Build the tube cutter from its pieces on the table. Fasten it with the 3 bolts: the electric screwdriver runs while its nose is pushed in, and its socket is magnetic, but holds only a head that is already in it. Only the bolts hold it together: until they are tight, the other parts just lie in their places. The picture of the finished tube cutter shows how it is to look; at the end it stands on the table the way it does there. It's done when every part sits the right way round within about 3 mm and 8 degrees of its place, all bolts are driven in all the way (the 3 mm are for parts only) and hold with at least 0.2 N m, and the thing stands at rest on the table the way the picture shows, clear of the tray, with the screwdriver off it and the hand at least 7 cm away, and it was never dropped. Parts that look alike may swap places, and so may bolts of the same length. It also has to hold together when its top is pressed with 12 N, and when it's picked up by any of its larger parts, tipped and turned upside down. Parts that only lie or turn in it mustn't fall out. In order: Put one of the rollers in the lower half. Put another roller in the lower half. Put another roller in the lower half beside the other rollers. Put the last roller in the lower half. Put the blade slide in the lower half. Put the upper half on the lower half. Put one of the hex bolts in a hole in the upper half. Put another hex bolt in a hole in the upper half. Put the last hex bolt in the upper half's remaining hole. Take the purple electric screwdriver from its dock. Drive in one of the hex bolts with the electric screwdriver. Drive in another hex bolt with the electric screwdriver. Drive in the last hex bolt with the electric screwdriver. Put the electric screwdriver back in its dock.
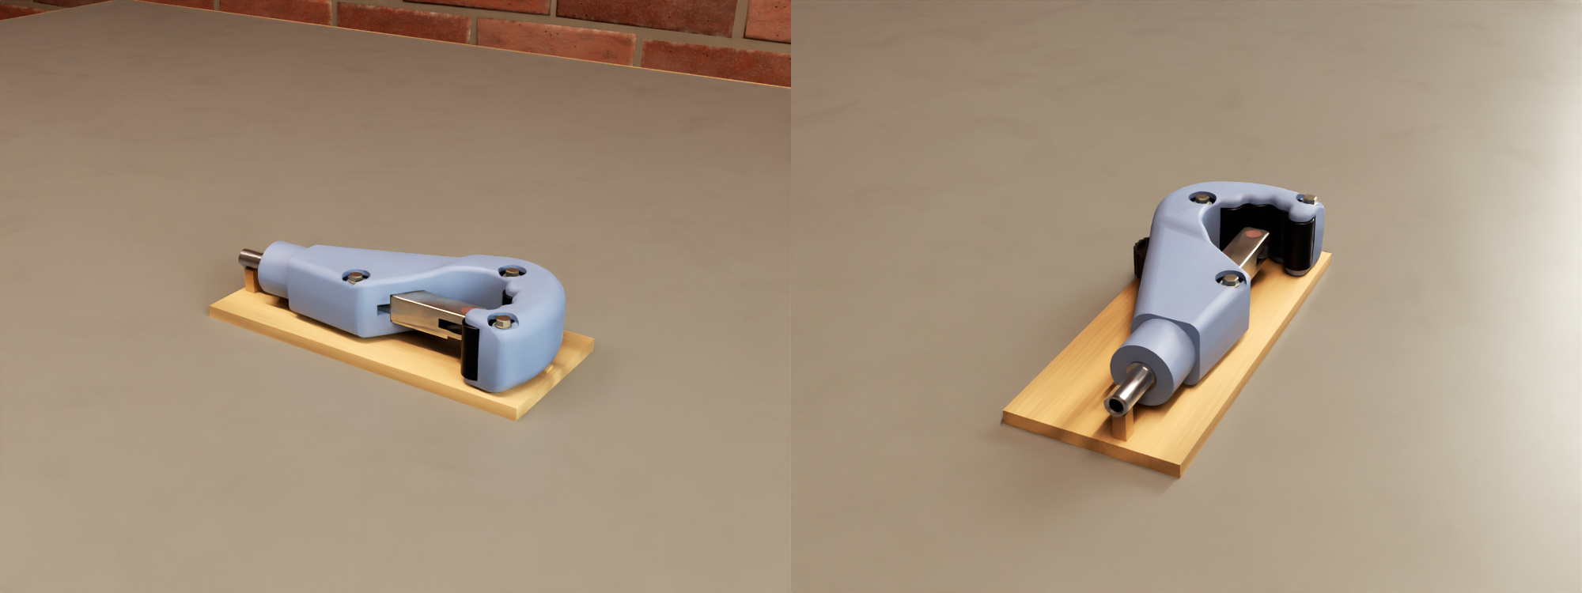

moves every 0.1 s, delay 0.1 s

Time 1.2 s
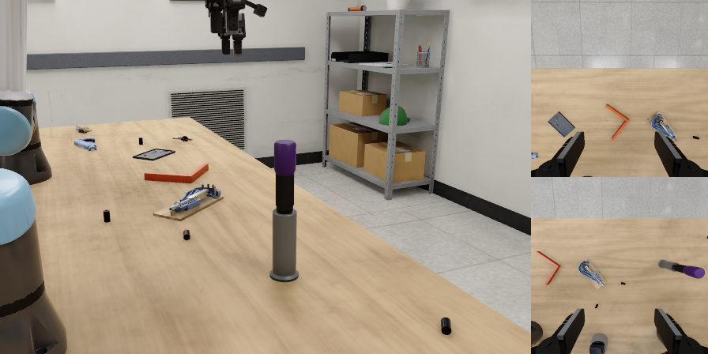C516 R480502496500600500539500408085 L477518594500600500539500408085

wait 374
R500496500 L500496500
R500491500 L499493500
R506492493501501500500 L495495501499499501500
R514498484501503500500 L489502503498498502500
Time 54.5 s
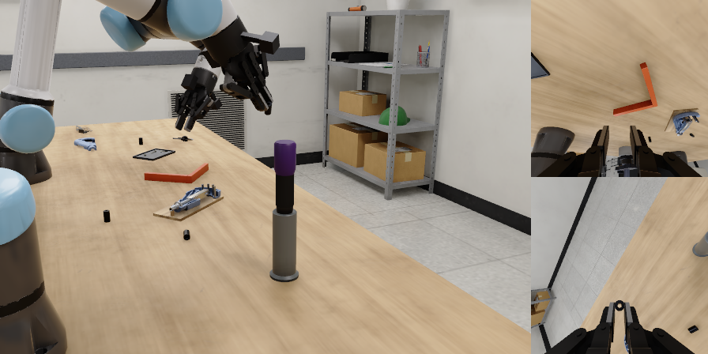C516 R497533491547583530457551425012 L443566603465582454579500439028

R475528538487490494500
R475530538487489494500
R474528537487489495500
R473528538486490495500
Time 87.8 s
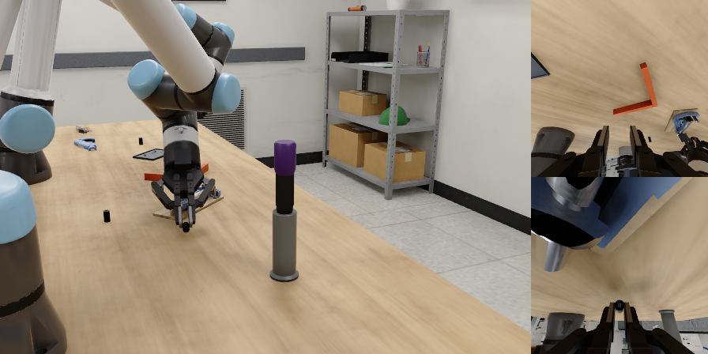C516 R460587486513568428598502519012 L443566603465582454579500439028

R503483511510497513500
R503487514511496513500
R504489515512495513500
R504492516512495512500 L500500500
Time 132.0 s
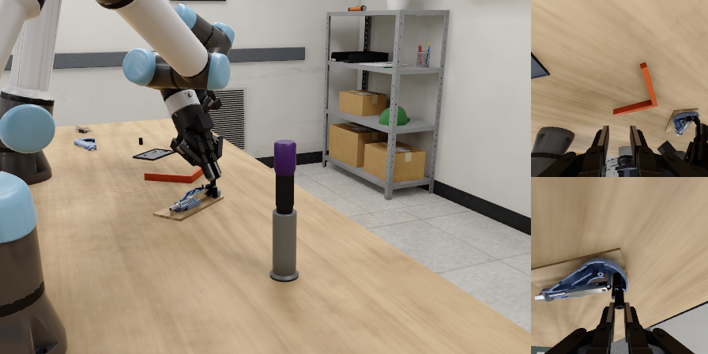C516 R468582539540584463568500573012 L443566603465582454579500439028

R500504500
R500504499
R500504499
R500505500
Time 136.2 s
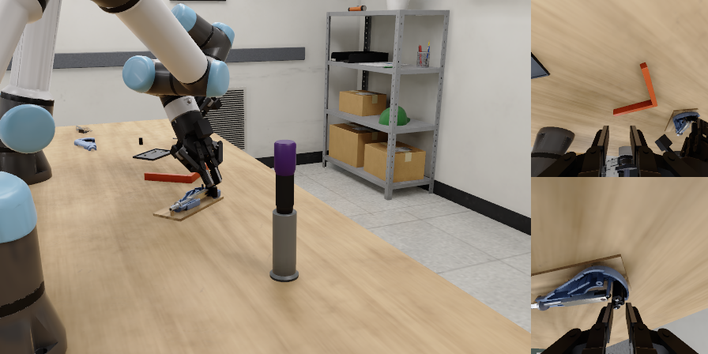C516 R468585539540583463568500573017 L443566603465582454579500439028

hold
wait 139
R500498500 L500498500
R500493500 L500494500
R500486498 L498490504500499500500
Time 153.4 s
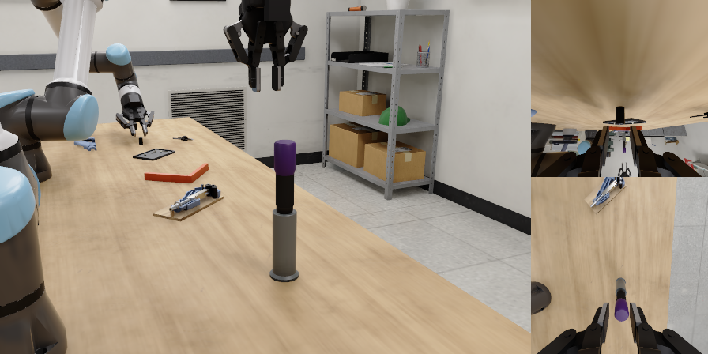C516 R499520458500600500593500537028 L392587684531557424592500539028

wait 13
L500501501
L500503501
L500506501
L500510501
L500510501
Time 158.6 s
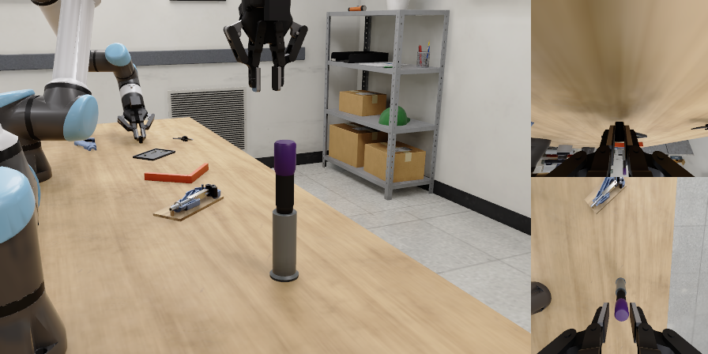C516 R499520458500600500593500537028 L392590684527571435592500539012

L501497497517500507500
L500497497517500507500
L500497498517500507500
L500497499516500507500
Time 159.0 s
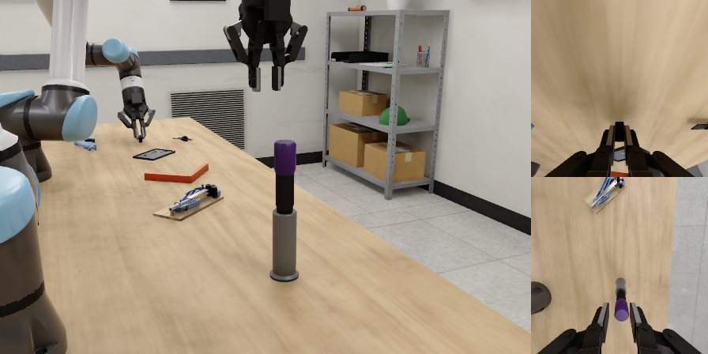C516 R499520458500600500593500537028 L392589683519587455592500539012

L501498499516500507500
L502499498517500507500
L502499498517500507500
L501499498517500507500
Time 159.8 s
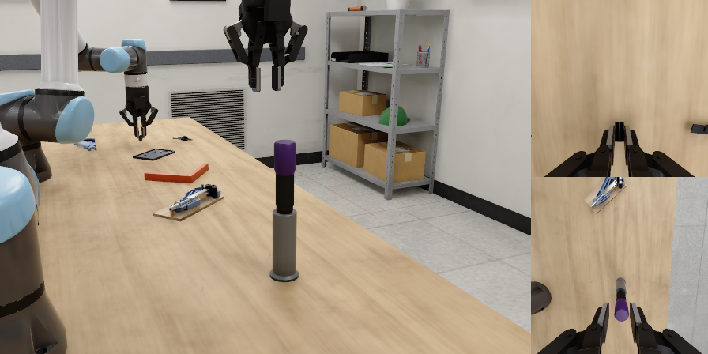C516 R499520458500600500593500537028 L393588682499600504592500539012

L500502498516500507500
L500502498517500507500
L501503498517500507500
L501504498516500507500
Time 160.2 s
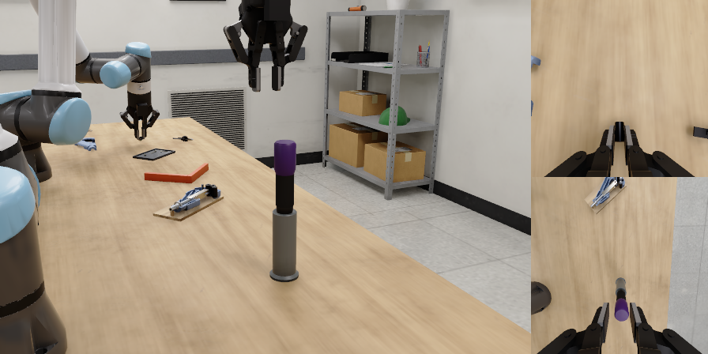C516 R499520458500600500593500537028 L393589681489595528592500539012

L500503498516500507500
L501504499515500507500
L501505499511500505500
L500506499507500503500
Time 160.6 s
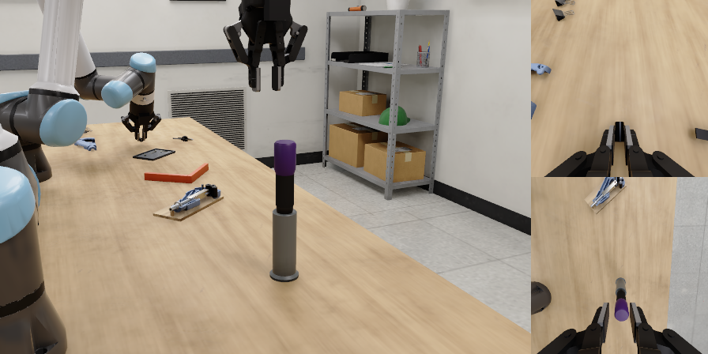C516 R499520458500600500593500537028 L393590680480585548592500539012

L500507499
L500506500
L500504501
L500501501500500500516
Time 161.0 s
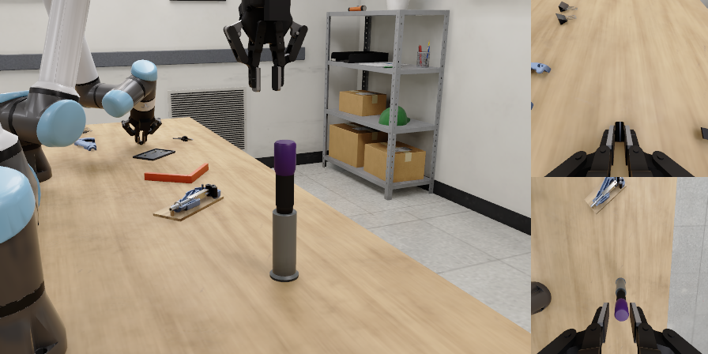C516 R499520458500600500593500537028 L393592680478583552592500539012

hold
hold
hold
hold
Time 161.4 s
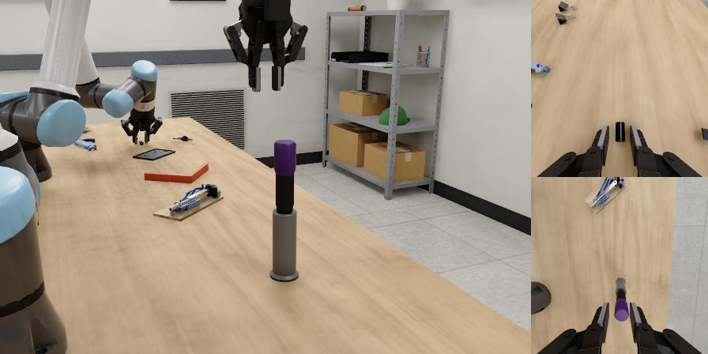C516 R499520458500600500593500537028 L393592680478583552592500539028

hold
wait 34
L500497500
L500492500499500500500
L500491500495500498500
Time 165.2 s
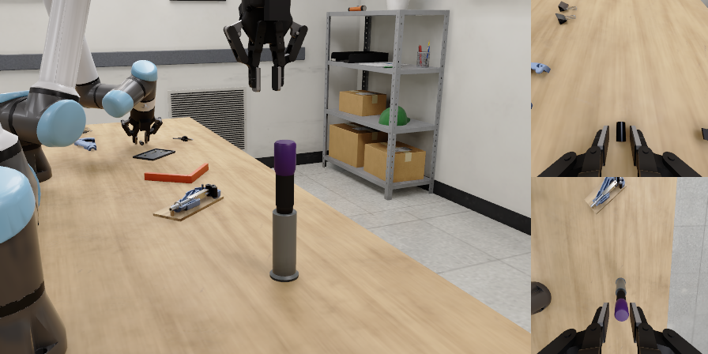C516 R499520458500600500593500537028 L393592680478583552592500539028

L500494501489500496500
L500496501485500494500
L499497501483500493500
L499498501483500493500
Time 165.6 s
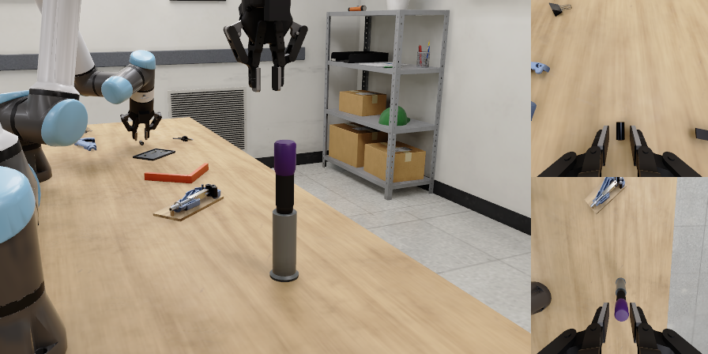C516 R499520458500600500593500537028 L393589680483590540592500539028

L499497501483500492500
L500497501483500492500
L500498502483500493500
L499498502483500493500
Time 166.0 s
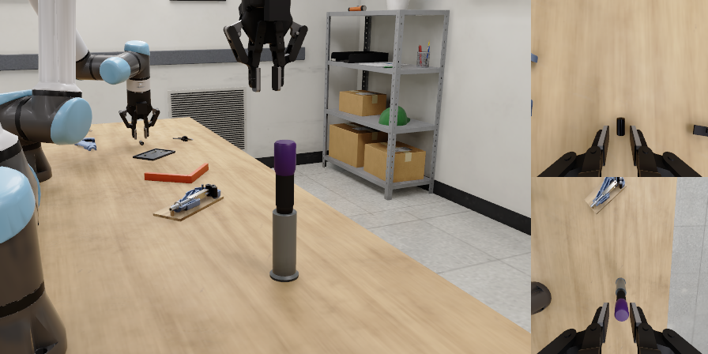C516 R499520458500600500593500537028 L393588681493599516592500539028

L500498502483500493500
L500499502484500493500
L499500502484499493500
L499499502483499493500
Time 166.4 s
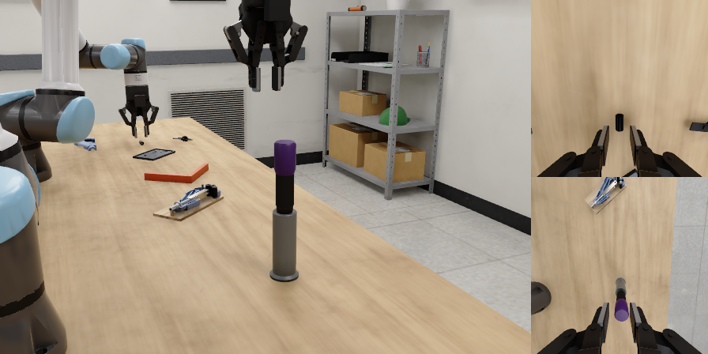C516 R499520458500600500593500537028 L393588681504599491592500539028

L499499503483500493500
L499499503484500493500
L499499503483500493500
L500499503483500493500
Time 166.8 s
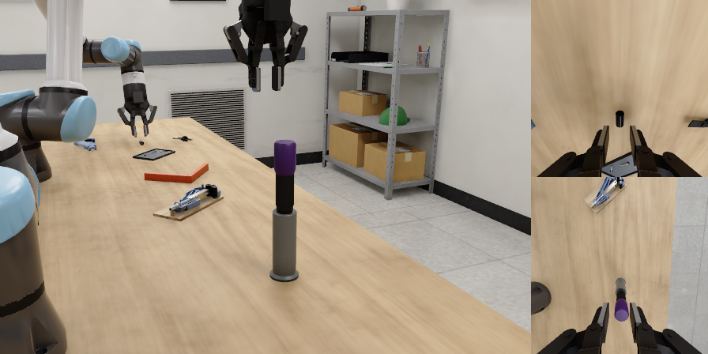C516 R499520458500600500593500537028 L393587683514593467592500539028

L499500503483500493500
L499501502483500493500
L499501502483500493500
L500501502483500493500
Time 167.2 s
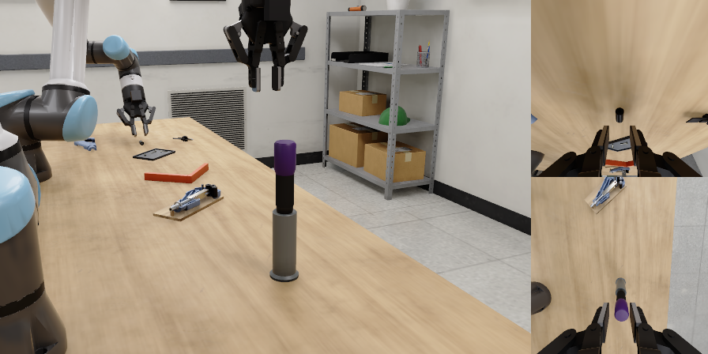C516 R499520458500600500593500537028 L392587684523580445592500539028

L499501502484500493500
L499501502486500494500
L499501502489500495500
L500501502493500497500
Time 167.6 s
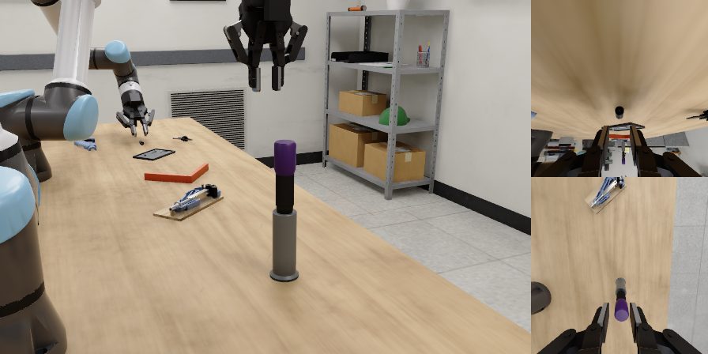C516 R499520458500600500593500537028 L392587684531563428592500539028

L500501501
hold
hold
hold
hold
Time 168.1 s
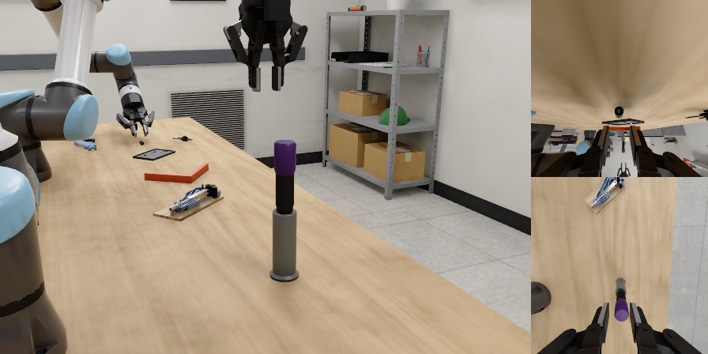C516 R499520458500600500593500537028 L392587685532557425592500539028

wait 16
L500502500
L500504499
L500507499
L500510500
L500511500
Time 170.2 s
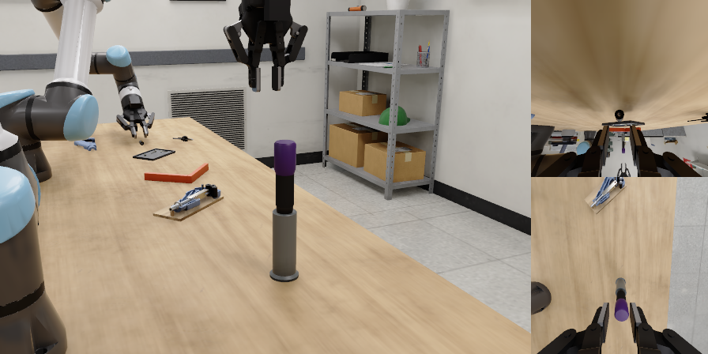C516 R499520458500600500593500537028 L392589685532557425592500539028

L500509500
L500505500
hold
hold
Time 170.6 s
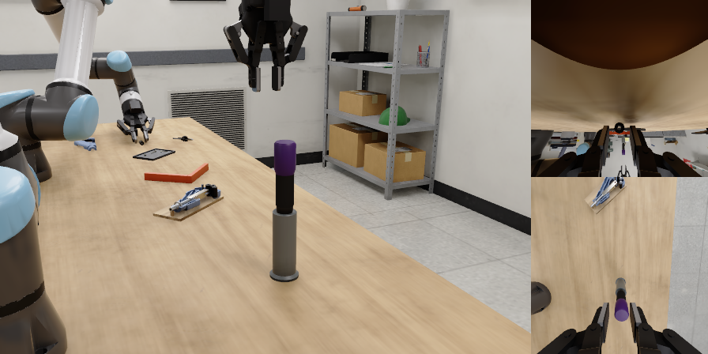C516 R499520458500600500593500537028 L392593685532557424592500539028

L500500500500500500472
hold
hold
hold
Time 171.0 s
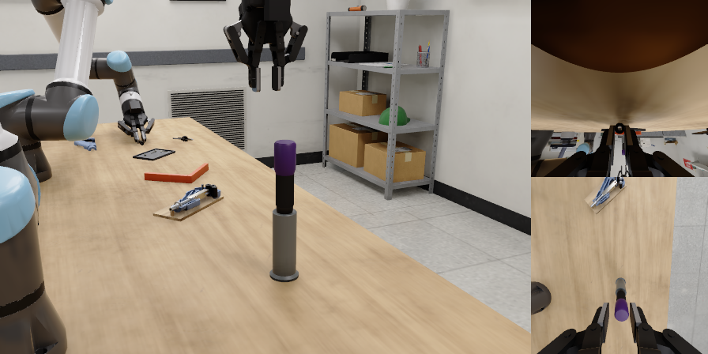C516 R499520458500600500593500537028 L392593685532557424592500539012

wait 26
L500499500
L500494501
L500488500
L503480496501500499500
L508475489503501498500
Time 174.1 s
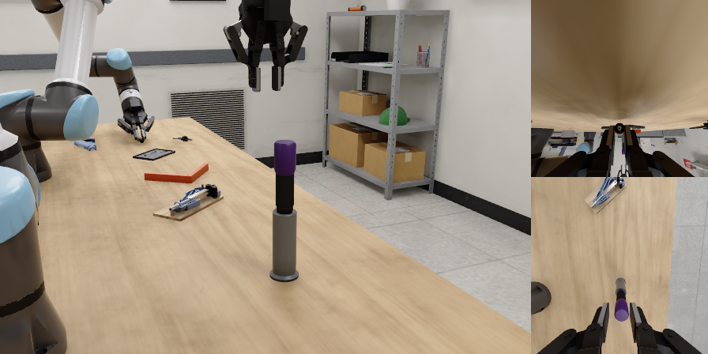C516 R499520458500600500593500537028 L392590685532557425592500539012

L515476479506503495500
L521480470509505492500
L525485466512506490500
L526488466513506490500
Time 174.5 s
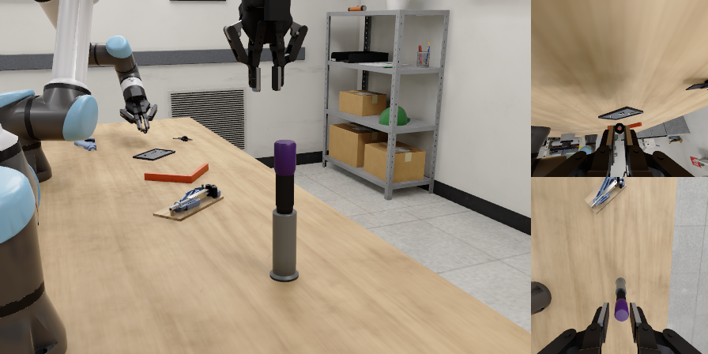C516 R499520458500600500593500537028 L398580676533561428593490535012

L527491465513506489500
L526493466513506490500
L525495466514507490500
L525496465514507490500
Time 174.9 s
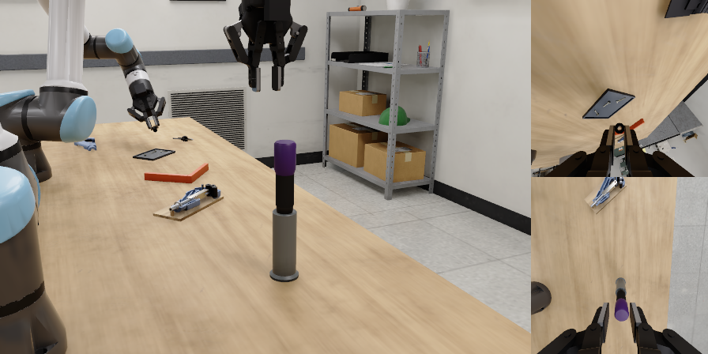C516 R499520458500600500593500537028 L410576661537569438593470521012

L524496465513507491500
L522496466514507491500
L522497464514507491500
L522498464514508492500
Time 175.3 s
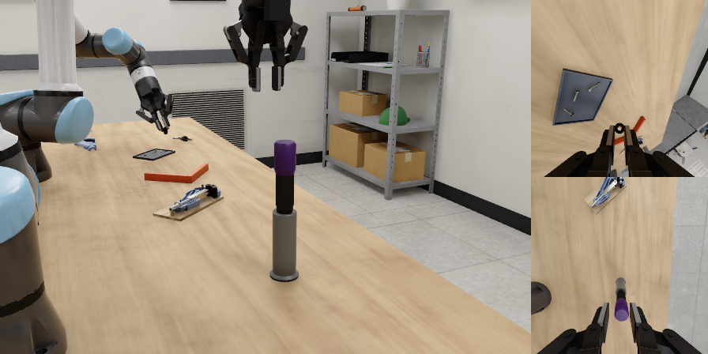C516 R499520458500600500593500537028 L421574645540576449589454502012

L522498464514508493500
L522498463514508493500
L520498462514508492500
L518499463514508493500
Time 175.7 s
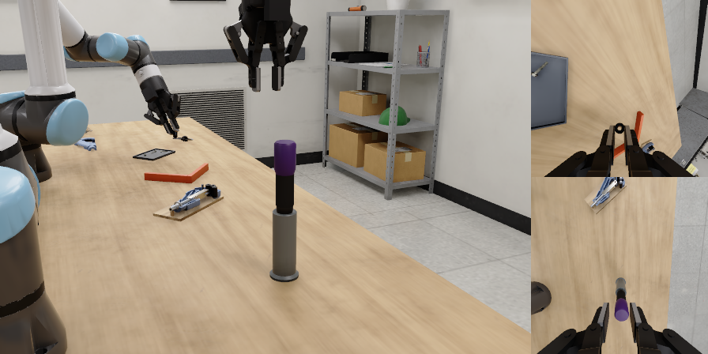C516 R499520458500600500593500537028 L431573629543581460582447480012

L519499462514508493500
L519498462514508494500
L518498460514509494500
L517498459514509494500
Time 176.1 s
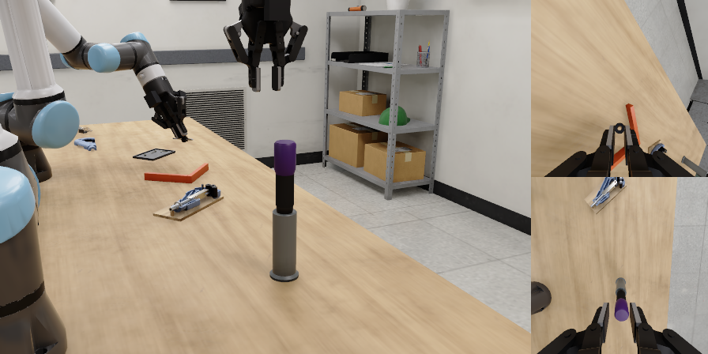C516 R499520458500600500593500537028 L439573612547584472573446459012

L515499459514509495500
L514500458515509495500
L513499458515509496500
L512498457514509496500
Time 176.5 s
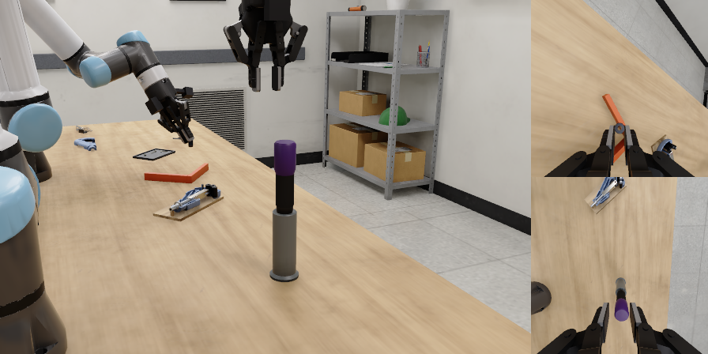C516 R499520458500600500593500537028 L446572593550585485562453437012

L511497457514509497500
L510498456515510497500
L510498457515510497500
L509499458514509498500
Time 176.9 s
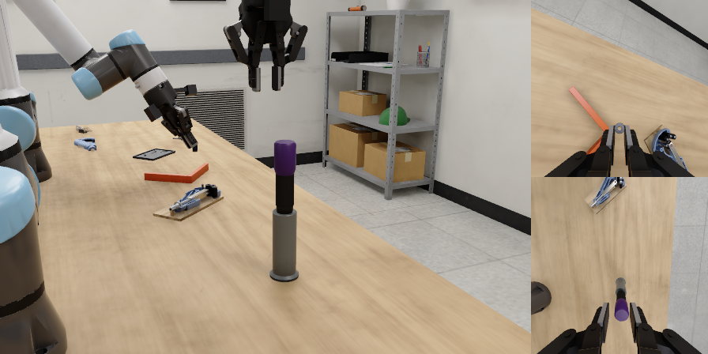C516 R499520458500600500593500537028 L451571574552585498550467420012

L508500459514509499500
L507502460515509499500
L508504457515509499500
L510508457513508499500
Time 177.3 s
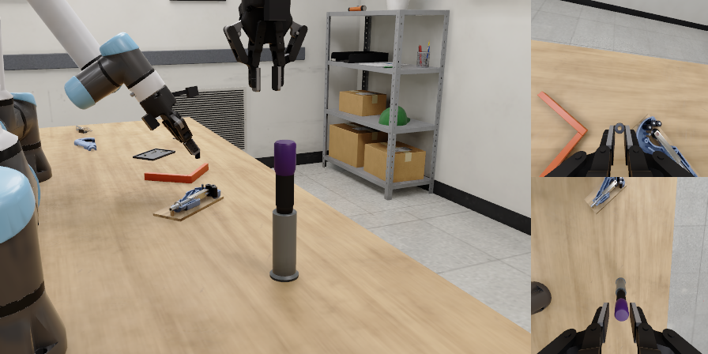C516 R499520458500600500593500537028 L455571556554583510538486408012

L509514466508505499500
L506517477504502499500
L503516489501501500500
L501511498
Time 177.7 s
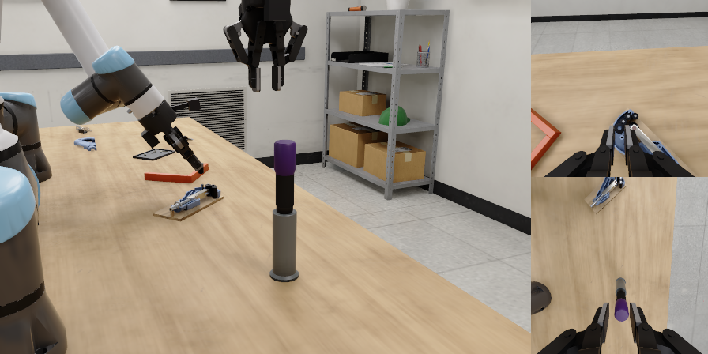C516 R499520458500600500593500537028 L459577540556581517531499405012

L500506501
hold
hold
L500500500
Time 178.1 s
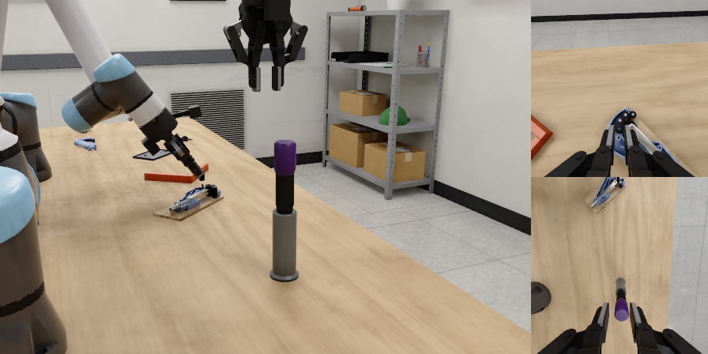C516 R499520458500600500593500537028 L459580540556581517530499405012

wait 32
L500502500
L501503500
L501504500
L500504500
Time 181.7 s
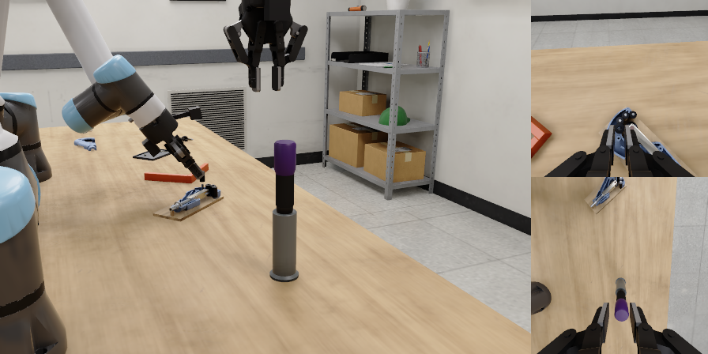C516 R499520458500600500593500537028 L459580540556581517530499405012

L500503500
L500503500
L500504500
L500505500
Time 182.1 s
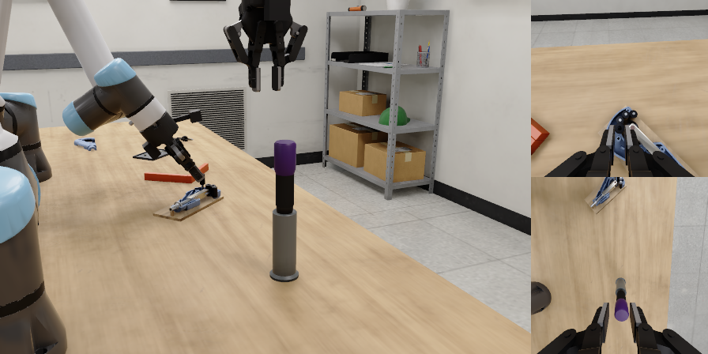C516 R499520458500600500593500537028 L459582540556581517530499405012

L500505500
L500506500
L500506500
L500506500
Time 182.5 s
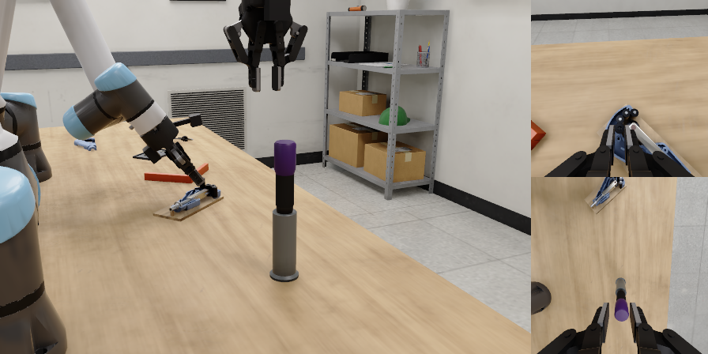C516 R499520458500600500593500537028 L459585540556581517530499405012

L500506500
L501505500
hold
hold
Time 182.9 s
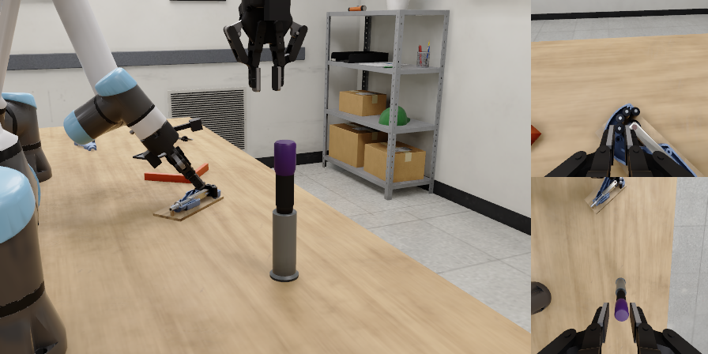C516 R499520458500600500593500537028 L459587540556581517530499405012

L500500500
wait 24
L500500500500500500514
L500500500500500500506
hold
hold
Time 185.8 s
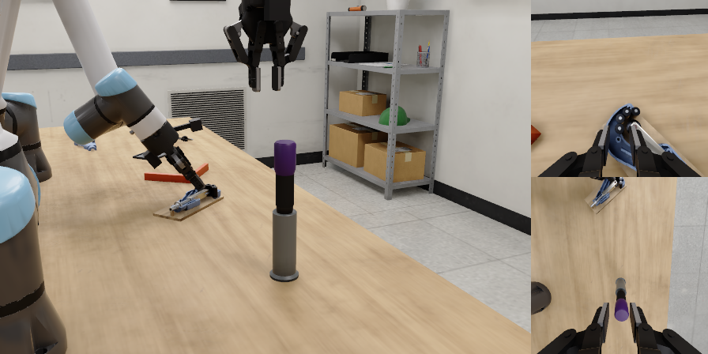C516 R499520458500600500593500537028 L459587540556581517530499405024

hold
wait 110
R500499500 L500499500
R499495500 L500494500
R498490502 L499488502
